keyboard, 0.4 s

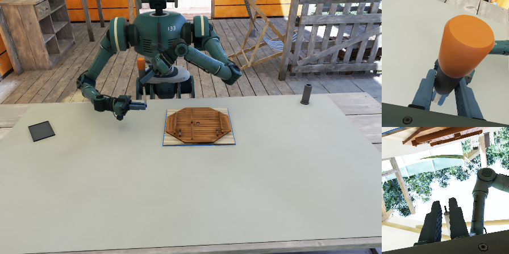R -227 663 1175, 99 0 -14, 14 0 99, 12. L -215 526 1173, -78 60 -17, -21 0 98, 29. Base. Camera 793, -1 55 83, 100 1 0

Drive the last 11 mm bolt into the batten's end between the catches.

R> a41 f1 w5 i1 j6 L> x29
